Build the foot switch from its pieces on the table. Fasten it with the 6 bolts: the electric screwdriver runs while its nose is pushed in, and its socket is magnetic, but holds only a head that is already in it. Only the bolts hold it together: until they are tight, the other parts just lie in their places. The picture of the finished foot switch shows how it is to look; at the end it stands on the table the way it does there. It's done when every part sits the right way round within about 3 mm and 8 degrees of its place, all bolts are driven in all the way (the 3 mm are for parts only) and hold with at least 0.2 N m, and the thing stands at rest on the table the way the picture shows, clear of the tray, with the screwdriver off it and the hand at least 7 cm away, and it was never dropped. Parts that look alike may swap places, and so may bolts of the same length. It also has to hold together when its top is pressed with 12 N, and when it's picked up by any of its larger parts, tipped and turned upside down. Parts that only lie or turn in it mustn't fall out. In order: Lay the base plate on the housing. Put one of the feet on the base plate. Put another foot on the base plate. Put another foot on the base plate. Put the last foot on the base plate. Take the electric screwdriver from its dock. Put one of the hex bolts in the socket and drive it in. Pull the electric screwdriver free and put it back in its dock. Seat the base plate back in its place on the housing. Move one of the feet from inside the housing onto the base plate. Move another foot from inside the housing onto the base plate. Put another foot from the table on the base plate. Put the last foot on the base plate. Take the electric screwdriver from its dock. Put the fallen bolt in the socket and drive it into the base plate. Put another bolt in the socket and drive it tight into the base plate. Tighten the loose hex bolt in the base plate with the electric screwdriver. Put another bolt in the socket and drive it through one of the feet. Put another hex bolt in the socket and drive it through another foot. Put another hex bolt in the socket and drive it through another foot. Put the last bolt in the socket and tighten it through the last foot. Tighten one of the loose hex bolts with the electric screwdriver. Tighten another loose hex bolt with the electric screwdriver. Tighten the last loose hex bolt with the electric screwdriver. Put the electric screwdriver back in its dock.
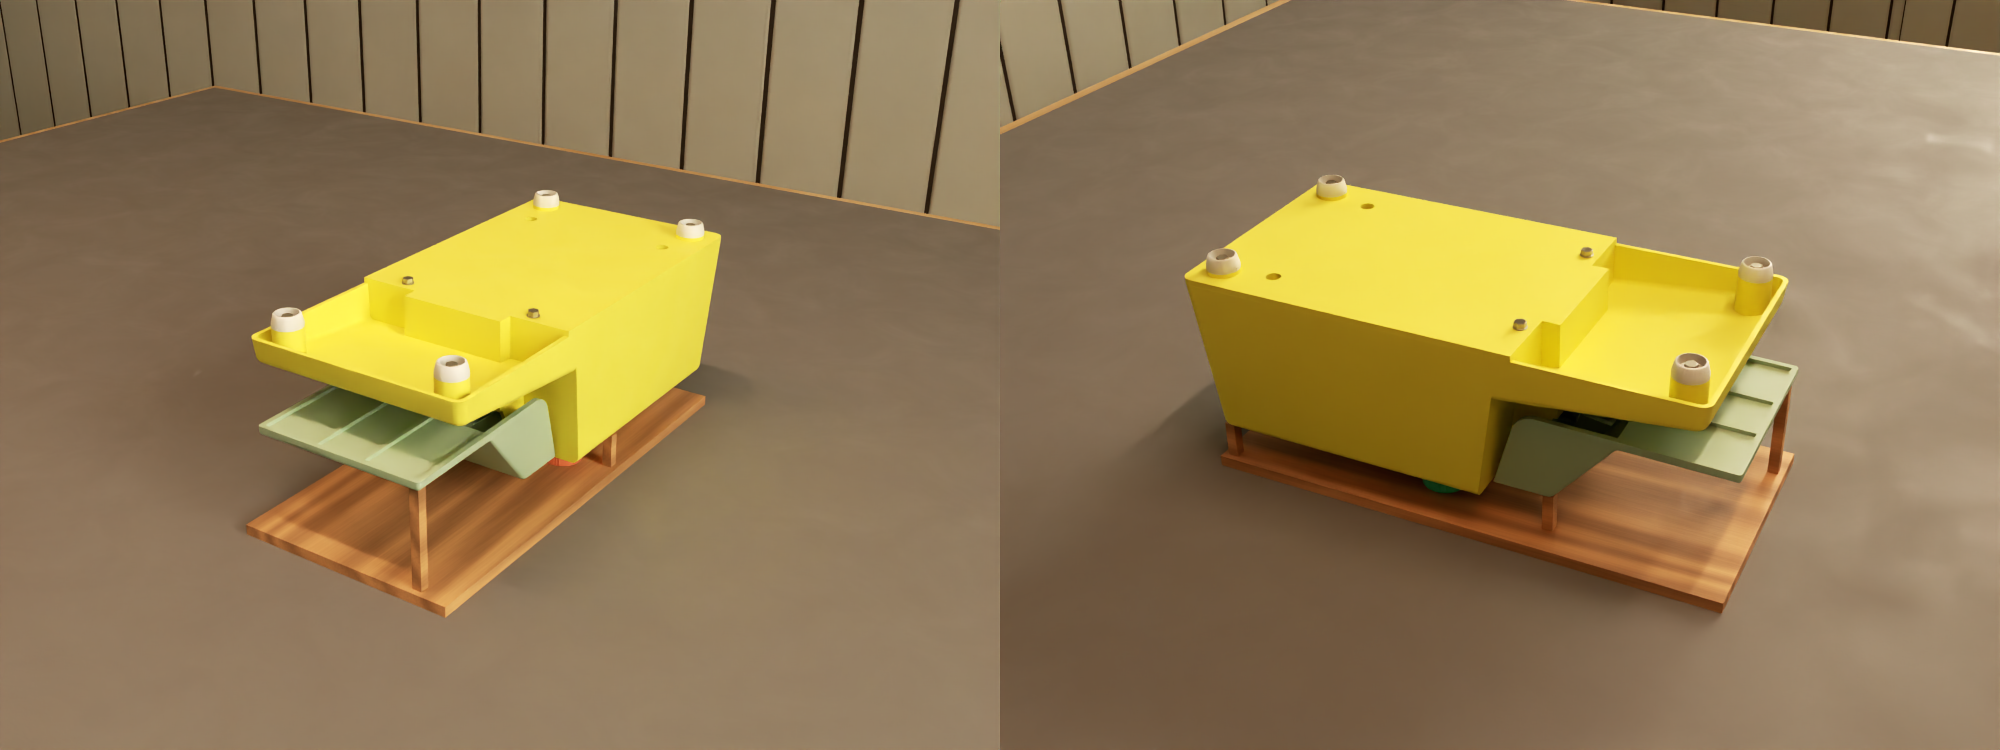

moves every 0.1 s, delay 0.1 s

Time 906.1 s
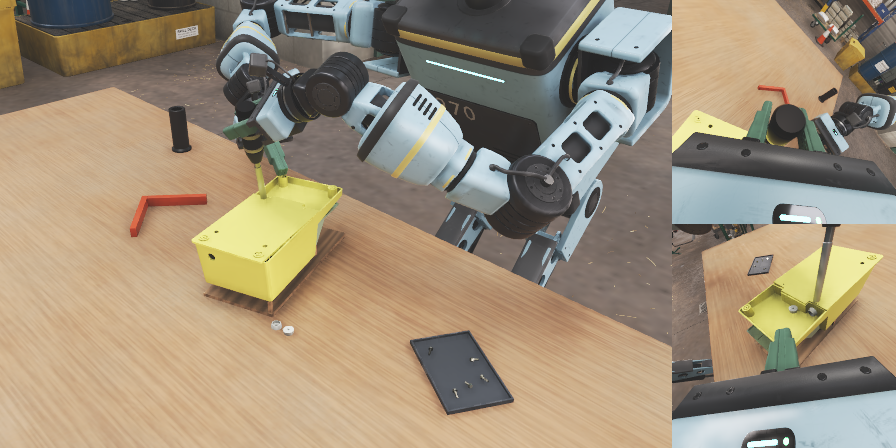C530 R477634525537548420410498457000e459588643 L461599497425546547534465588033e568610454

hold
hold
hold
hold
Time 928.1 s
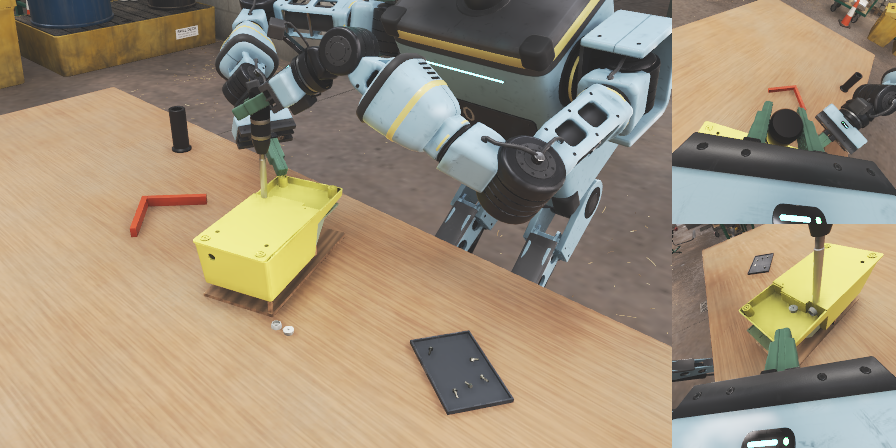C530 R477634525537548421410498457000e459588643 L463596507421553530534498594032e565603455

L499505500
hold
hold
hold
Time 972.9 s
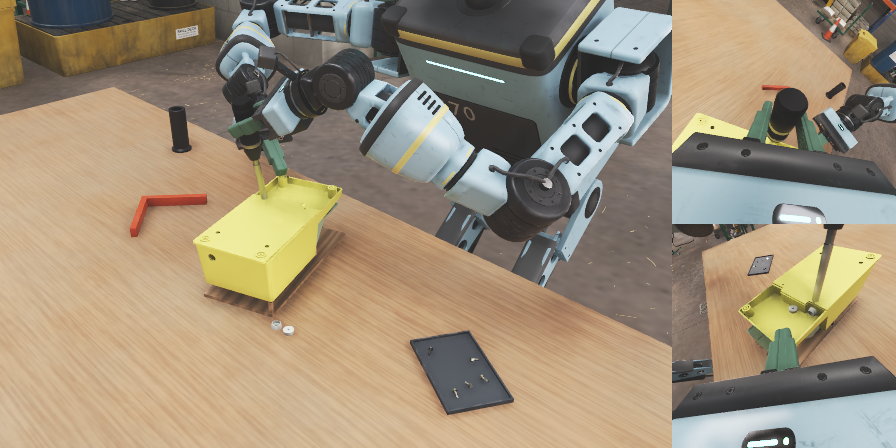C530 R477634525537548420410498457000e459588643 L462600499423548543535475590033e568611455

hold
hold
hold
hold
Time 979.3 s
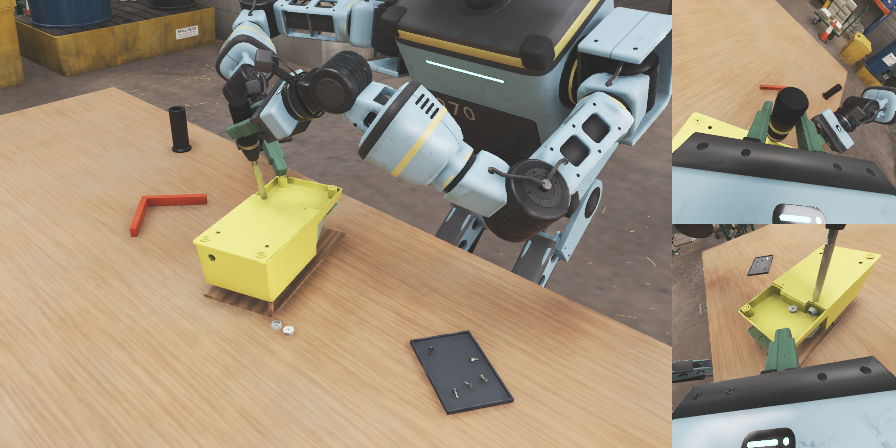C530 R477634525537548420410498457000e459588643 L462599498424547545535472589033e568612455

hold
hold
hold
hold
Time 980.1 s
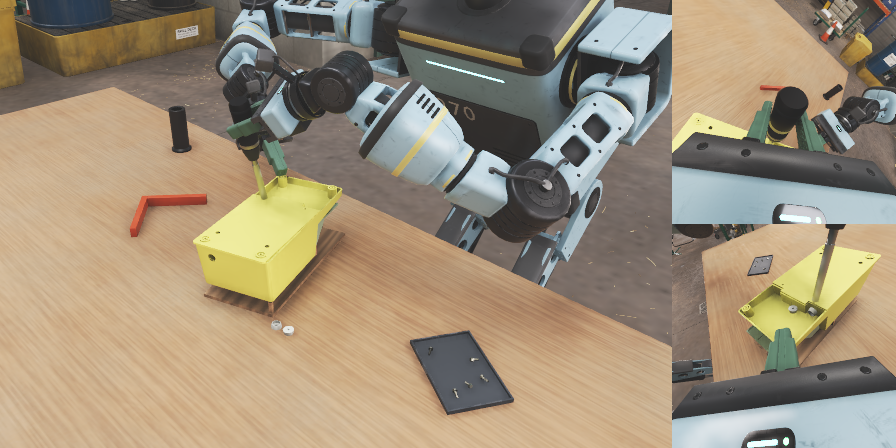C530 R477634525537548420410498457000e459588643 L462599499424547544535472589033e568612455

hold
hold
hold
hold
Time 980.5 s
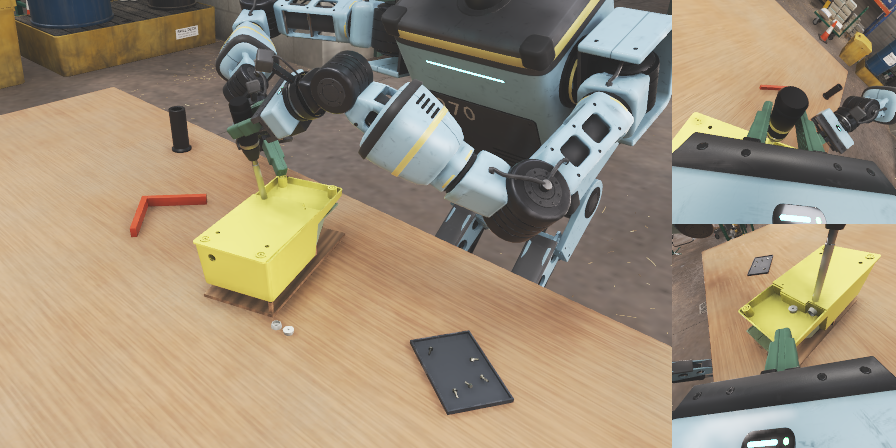C530 R477634525537548420410498457000e459588643 L462600499424547545535472589033e568612455

hold
hold
hold
hold
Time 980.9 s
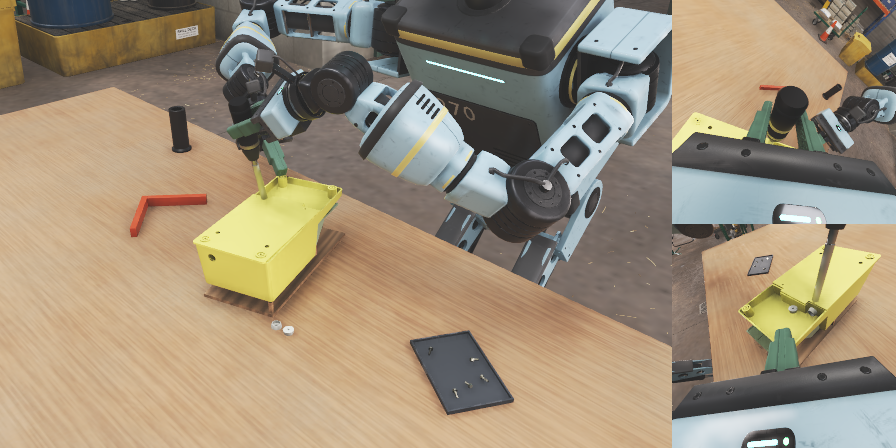C530 R477634525537548420410498457000e459588643 L462600498424547545535472589033e568612455

hold
hold
hold
hold
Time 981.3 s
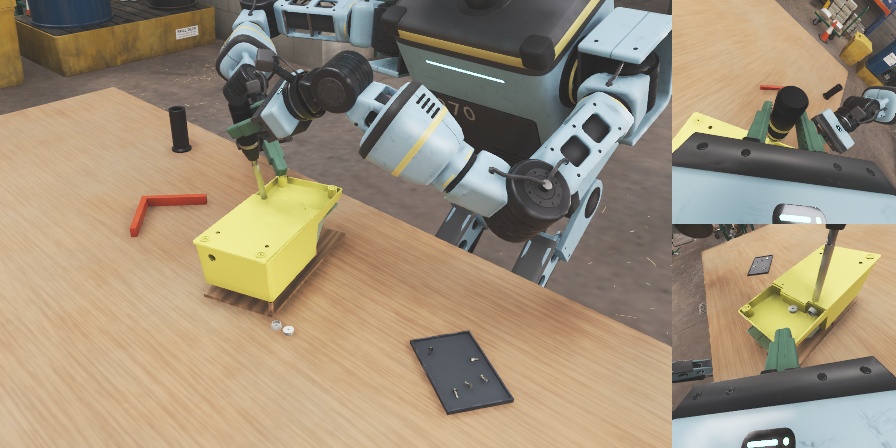C530 R477634525537548420410498457000e459588643 L462600499424547545535472589033e568612455

hold
hold
hold
hold
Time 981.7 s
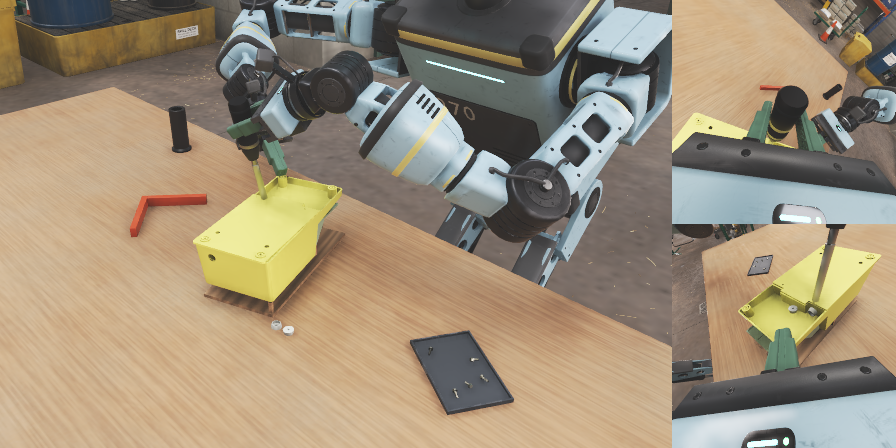C530 R477634525537548420410498457000e459588643 L462600498424547545535472589033e568612455

L496505492501498498500
L496504495499498499500
L497504497497498498500
R500518501 L497503499496498498500
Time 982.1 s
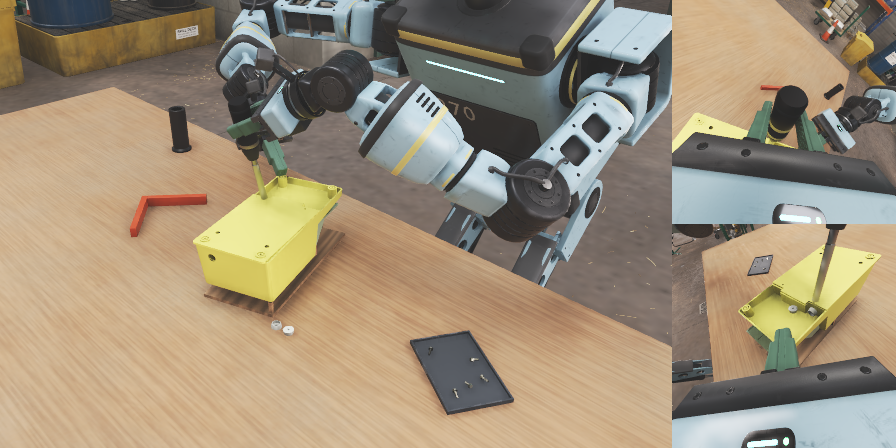C530 R477634525537548420410498457000e459588643 L462599499424548543535474590033e568612455

L497503501496499499500
R501518500 L497503503495500499500
L497502503496500499490
L497502502498500499490
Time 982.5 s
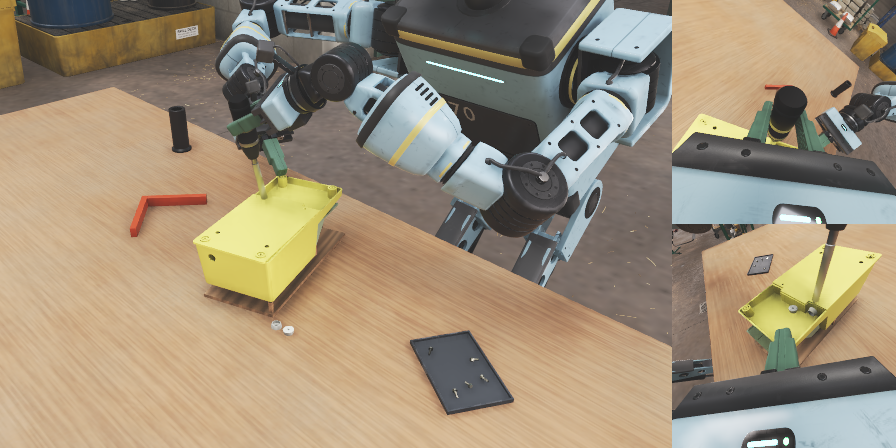C530 R477634525537548420410498457000e459588643 L462599500424552539533481592032e567609455

L497503500500500500490
L497503499
hold
hold
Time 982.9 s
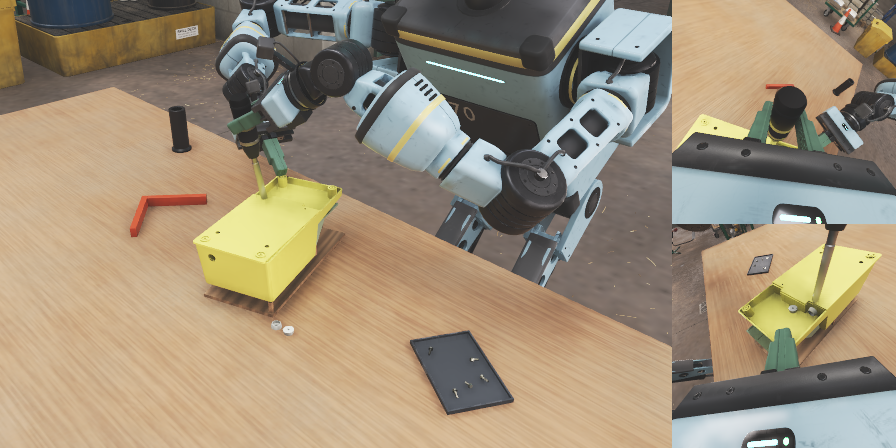C530 R477634525537548421410498457000e459588643 L462599501424552538534482592032e567608455

hold
hold
hold
hold
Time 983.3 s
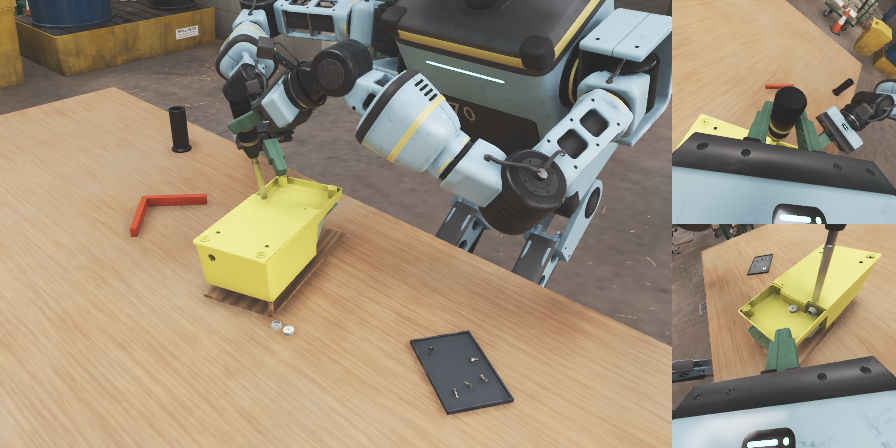C530 R477634525537548421410498457000e459588643 L462599501424552538534482592032e567608455

hold
hold
hold
hold
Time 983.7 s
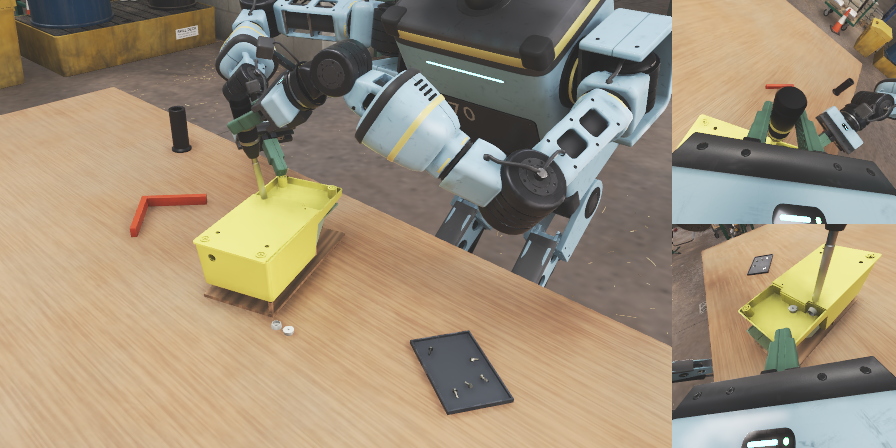C530 R477634525537548421410498457000e459588643 L462599501424552538534482592032e566608455

hold
hold
hold
hold
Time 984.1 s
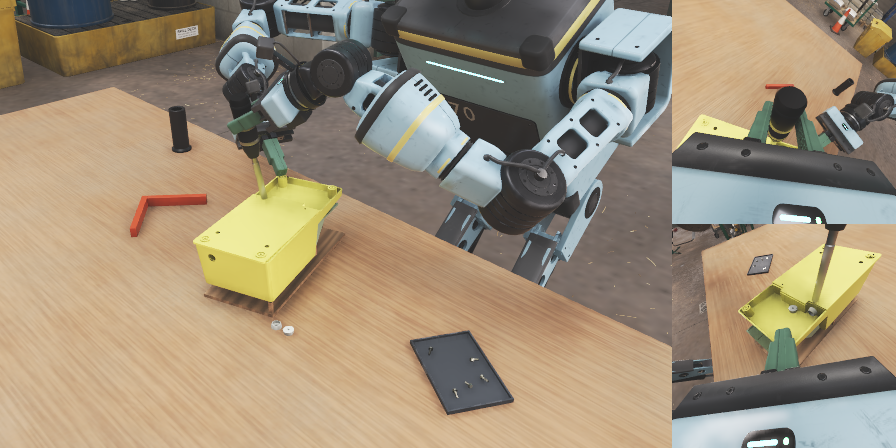C530 R477634525537548421410498457000e459588643 L462599501424552538534482592032e566608455

hold
hold
hold
hold
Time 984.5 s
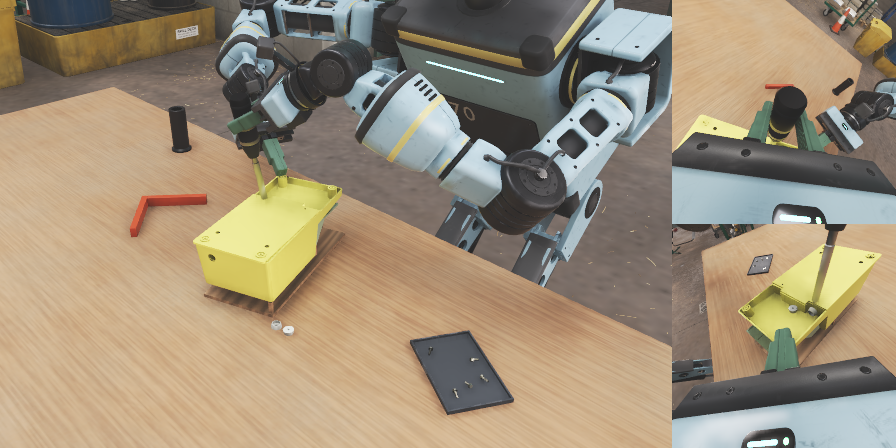C530 R477634525537548420410498457000e459588643 L462599501424552538534483592032e566608455

hold
hold
hold
hold
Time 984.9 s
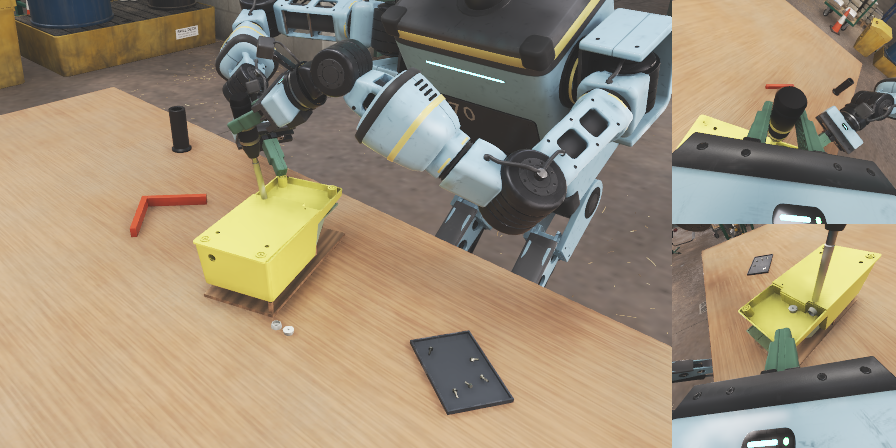C530 R477634525537548420410498457000e459588643 L462599501424552538534483592032e566608455

hold
hold
hold
hold
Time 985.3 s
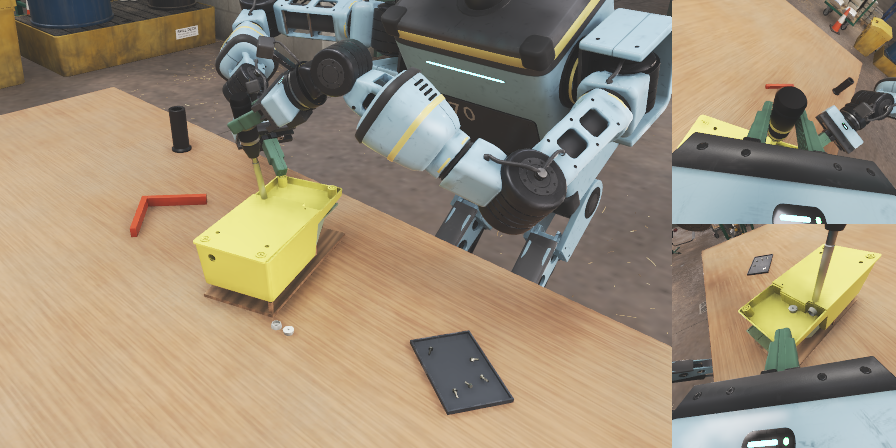C530 R477634525537548420410498457000e459588643 L462599501424552538534483592032e566608455

hold
hold
hold
hold
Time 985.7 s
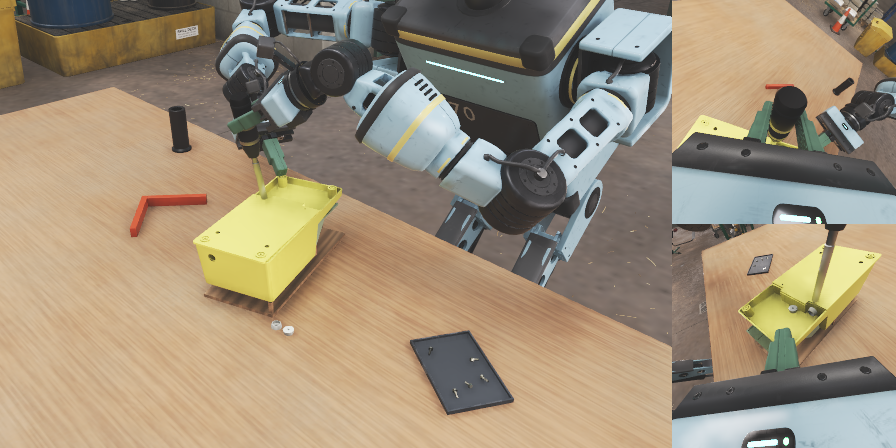C530 R477634525537548420410498457000e459588643 L462599501424552538534483592032e566608455

L496503499501499499500
L496503502499499498500
R501517501 L495503504498500498500
L495503504497500498500
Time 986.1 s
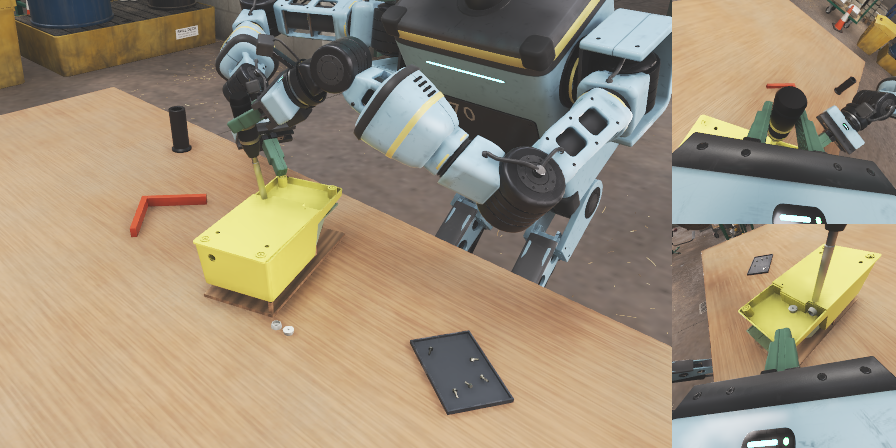C530 R477634525537548420410498457000e459588643 L462599502424554536534485593032e566607455

L495503504497500498500
L495503505497500498500
L495504502498499499500
hold
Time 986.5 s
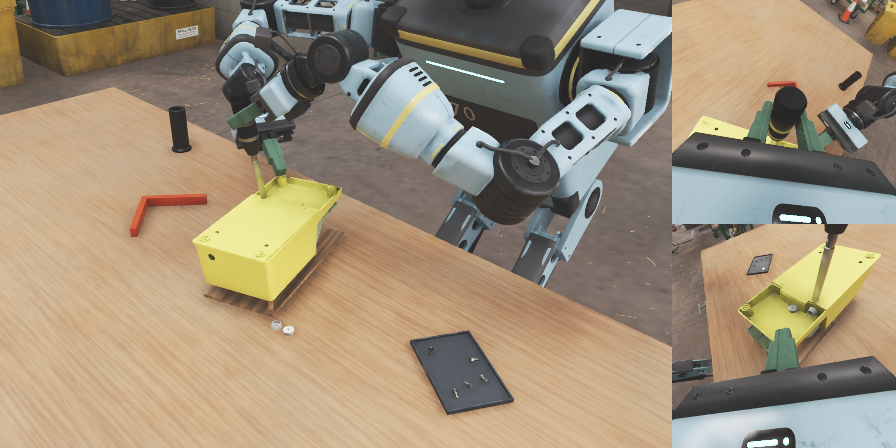C530 R477634525537548420410498457000e459588643 L461599504425557533534490594032e564605456

hold
hold
L495504498502500499500
hold
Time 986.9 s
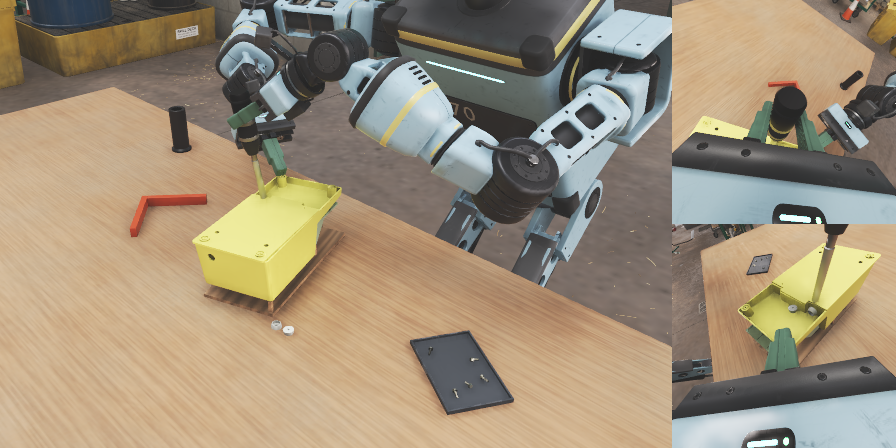C530 R477634525537548420410498457000e459588643 L461599505425557533534491594032e564604457

R502517500
hold
L496503499
hold
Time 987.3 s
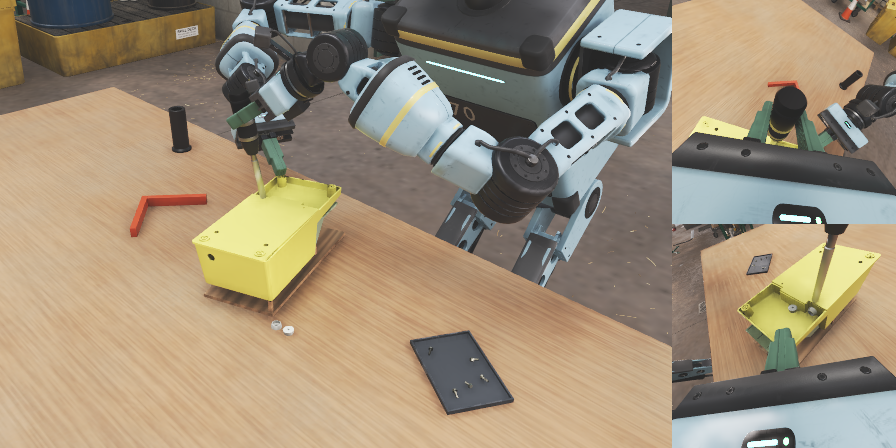C530 R477634525537548420410498457000e459588643 L461599505425557533534491593032e564604457

hold
hold
hold
hold
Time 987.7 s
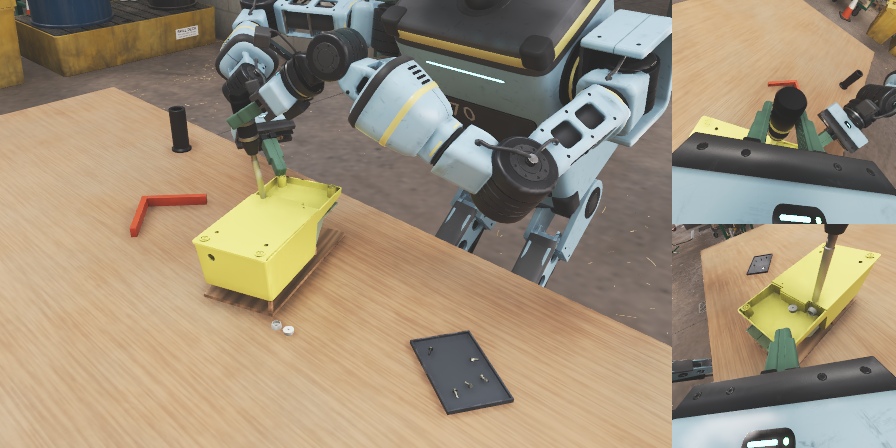C530 R477634525537548421410498457000e459588643 L461599505425558533534490593032e563604457

hold
hold
hold
hold
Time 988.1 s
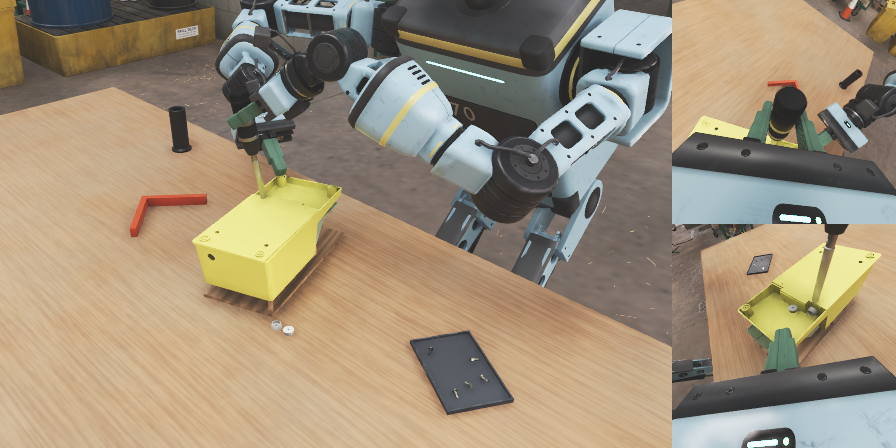C530 R477634525537548421410498457000e459588643 L461599505426558533534490593032e563604457

hold
L496504499
hold
hold
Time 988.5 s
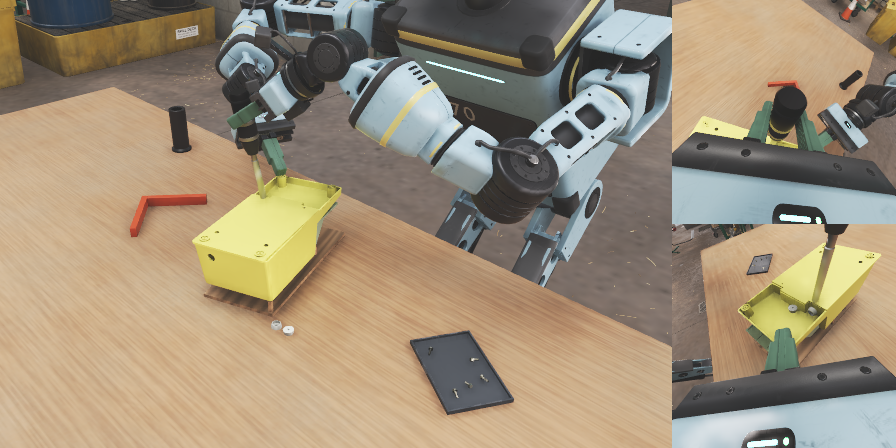C530 R477634525537548421410498457000e459588643 L461599505425557533534491593032e564604457

hold
hold
hold
hold
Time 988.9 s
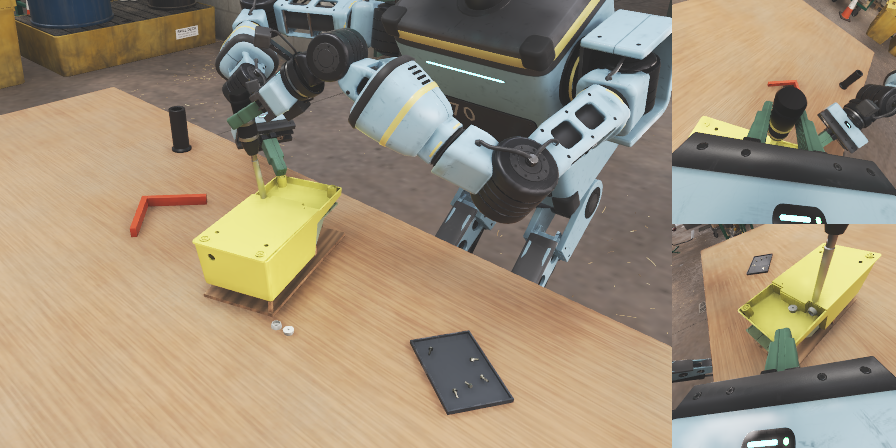C530 R477634525537548421410498457000e459588643 L461599505425557533534491593032e564604457

hold
hold
hold
hold
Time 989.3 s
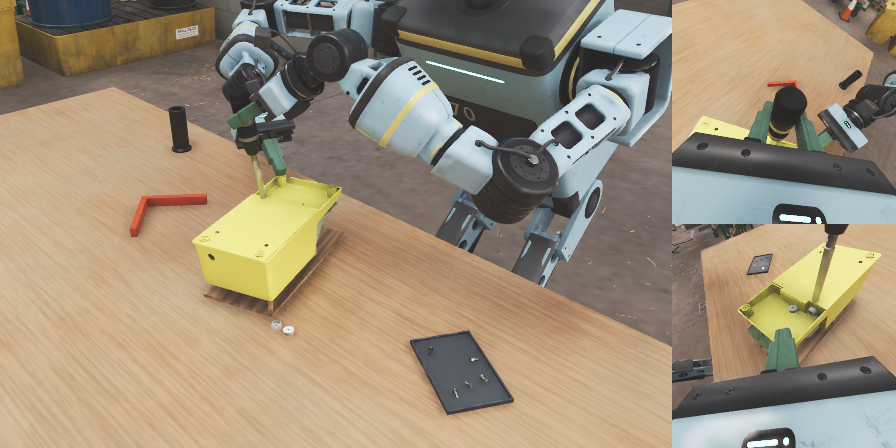C530 R477634525537548421410498457000e459588643 L461599505425557534535491593032e564604457

hold
hold
hold
hold
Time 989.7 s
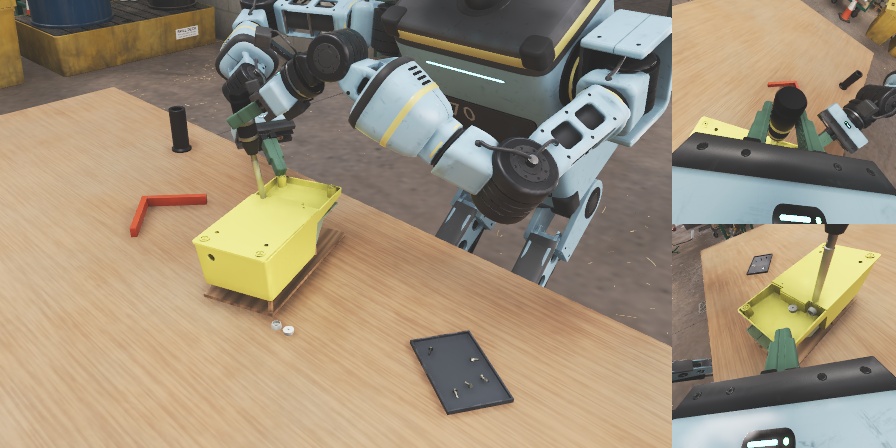C530 R477634525537548421410498457000e459588643 L461599505425557533534491593032e564604457

hold
hold
L498503499501499501500
L501502501499499504500
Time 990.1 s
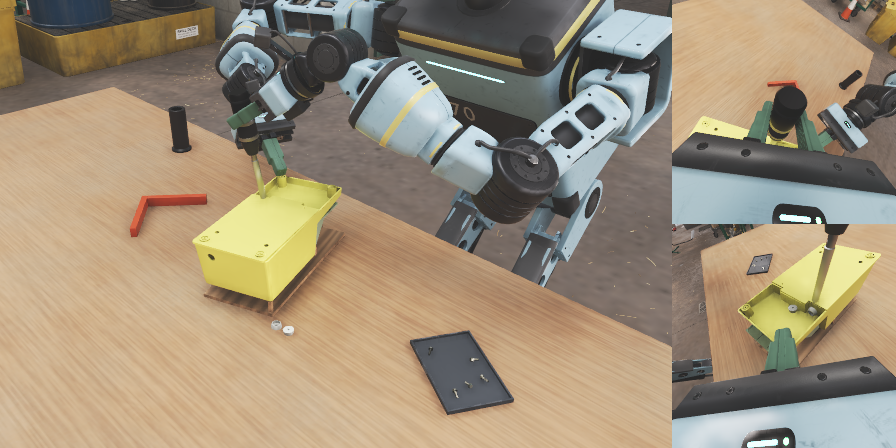C530 R477634525537548421410498457000e459588643 L461599505425557533534491593032e564604457

L503502501499500505500
R500516501 L504502502499500505500
L504502502499500506500
L504501503498500506500
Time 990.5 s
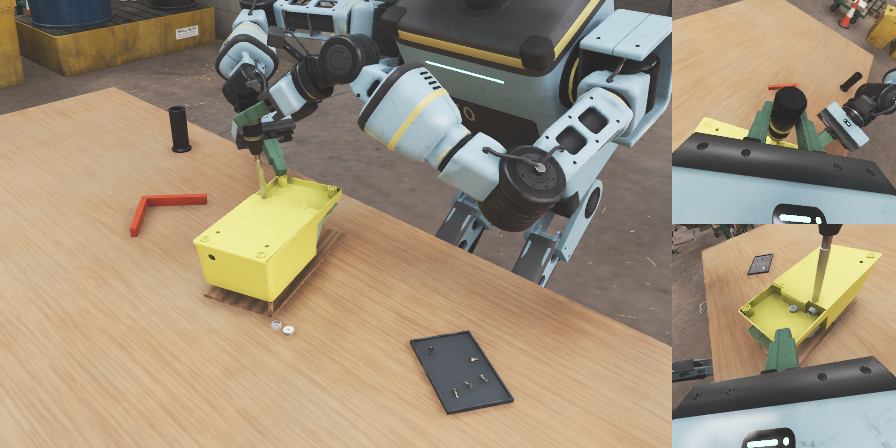C530 R477634525537548421410498457000e459588643 L464599505421553531534495594032e566607455

L502501502
hold
L498503500
hold
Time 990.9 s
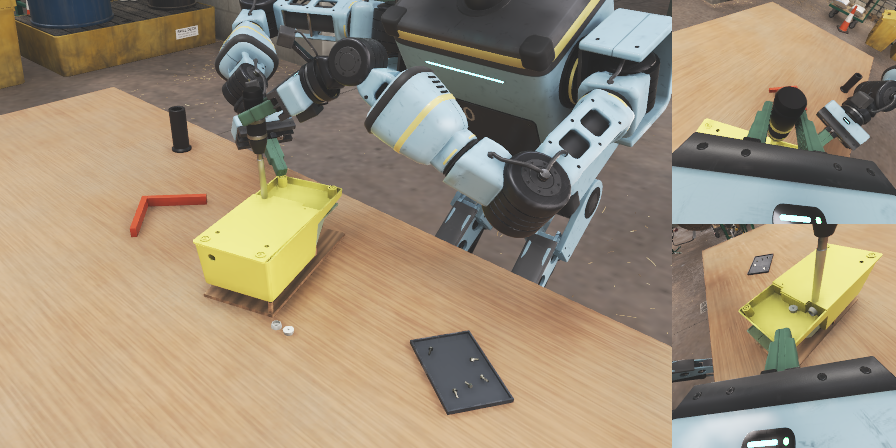C530 R477634525537548421410498457000e459588643 L465598506419550530534498594032e568608454

hold
hold
hold
hold
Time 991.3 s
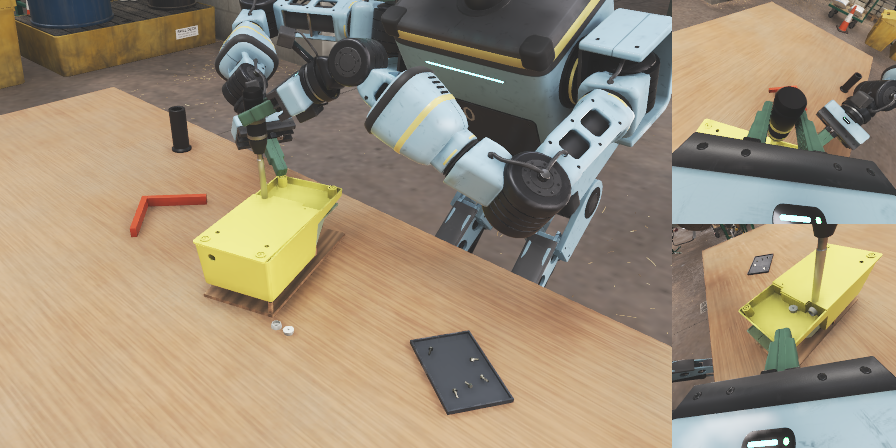C530 R477634525537548421410498457000e459588643 L465598506419550531534498594032e568608454

hold
hold
hold
hold
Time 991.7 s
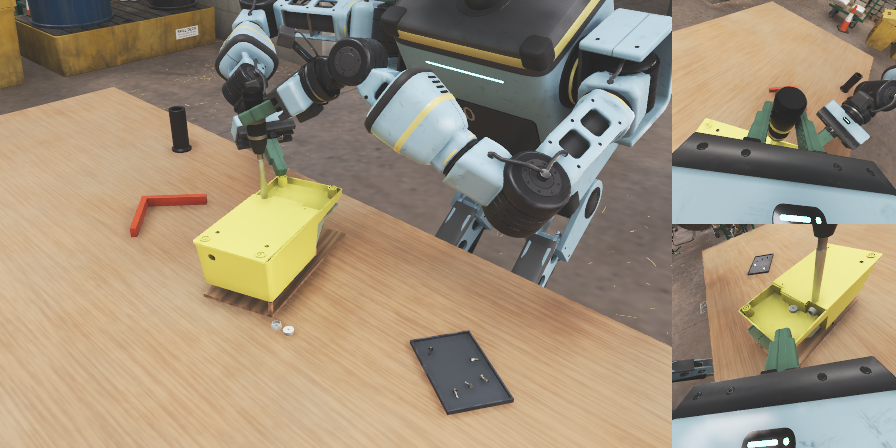C530 R477634525537548421410498457000e459588643 L466598506419550530534498594032e568608454

hold
hold
hold
hold
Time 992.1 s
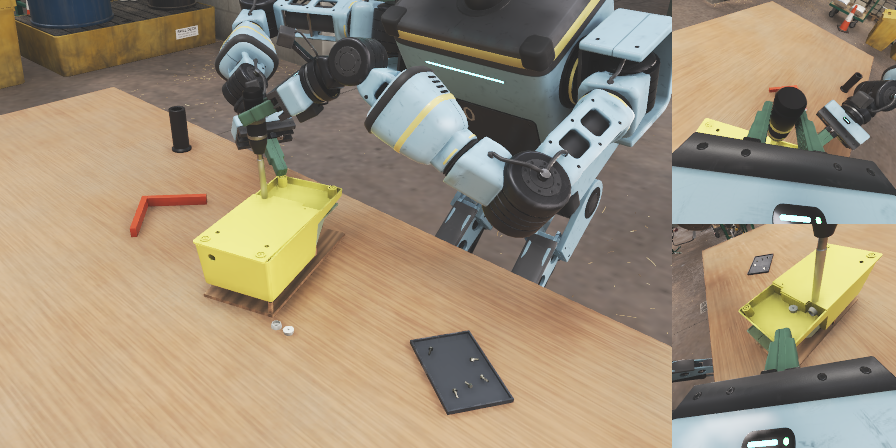C530 R477634525537548421410498457000e459588643 L466599506419550530534498594032e568608454

hold
hold
hold
hold
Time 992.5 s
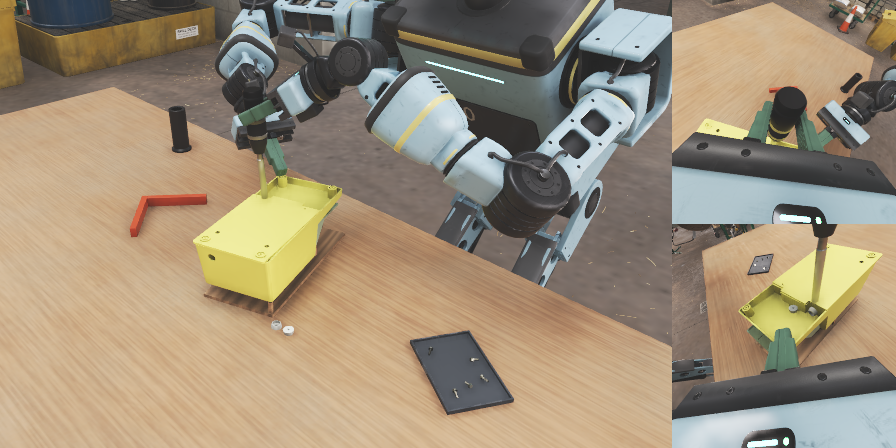C530 R477634525537548421410498457000e459588643 L466598506419550530534498594032e568608454

hold
hold
hold
hold
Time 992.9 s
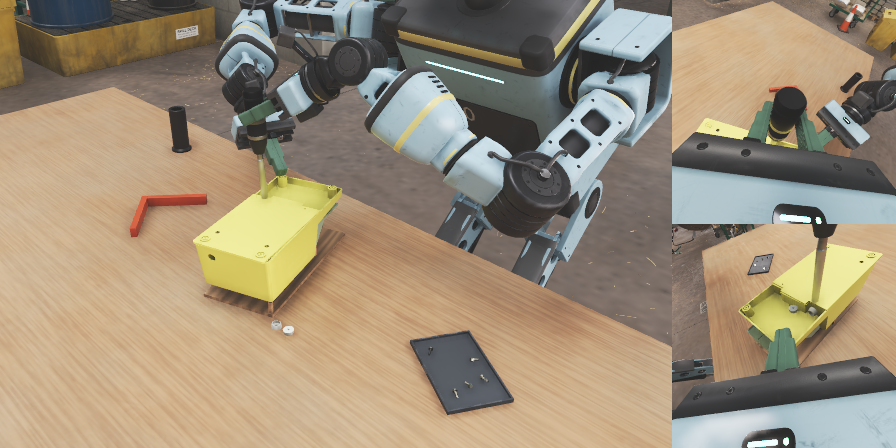C530 R477634525537548421410498457000e459588643 L466598506419550530534498594032e568608454

hold
hold
hold
hold
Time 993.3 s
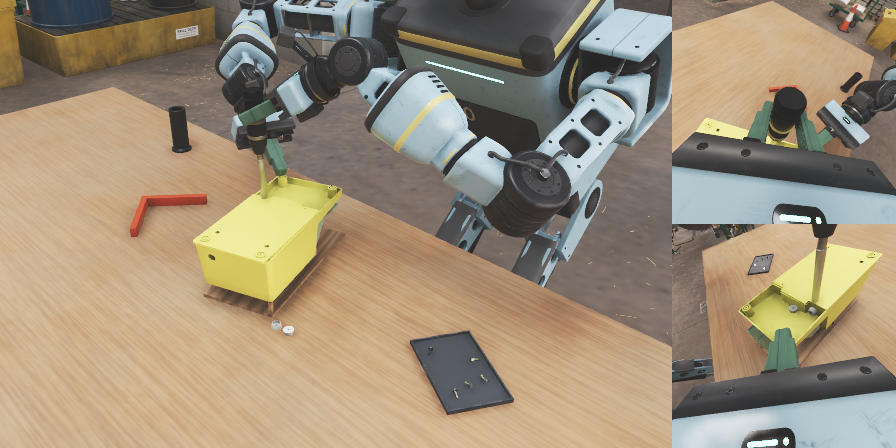C530 R477634525537548421410498457000e459588643 L466598506419550530534498594032e568608454

L499502500500500503500
L502502501500500504500
L504502501500500506500
L506502502499501507500
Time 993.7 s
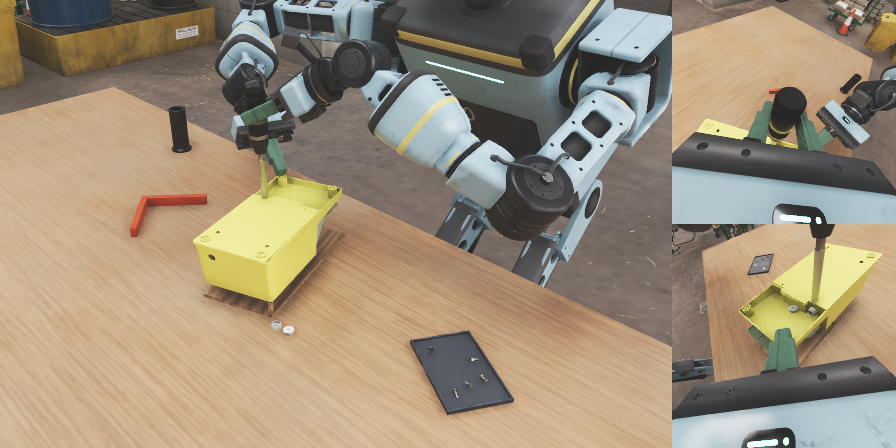C530 R477634525537548421410498457000e459588643 L467598506417548530534499594032e569609454

L506501503499501507500
L507502502499501507500
L506501502499501505500
L504501501499501503500
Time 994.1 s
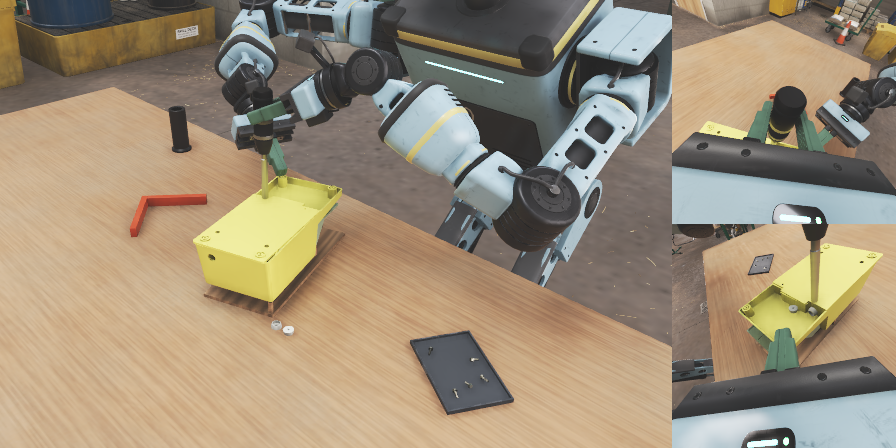C530 R477634525538548421410499456000e459588643 L469598507413541529533503594033e572613452

hold
hold
hold
L500502501
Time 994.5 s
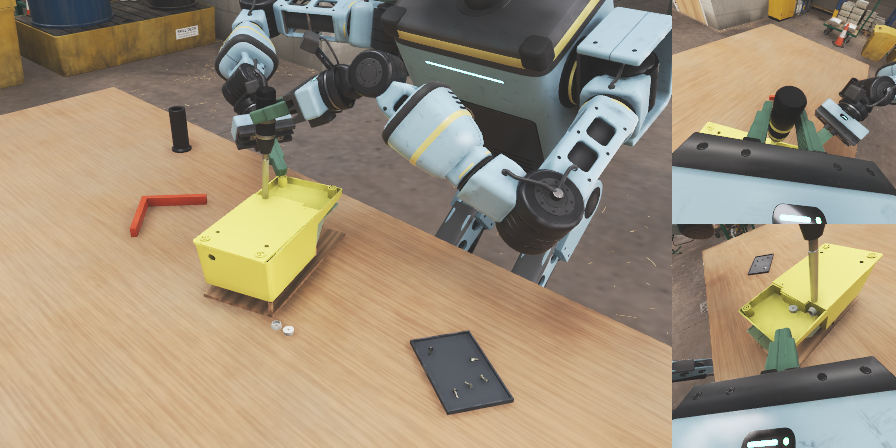C530 R477634525538548421410499456000e459588643 L470598507413540530534504594033e573614452

hold
hold
L499503501
L499502501
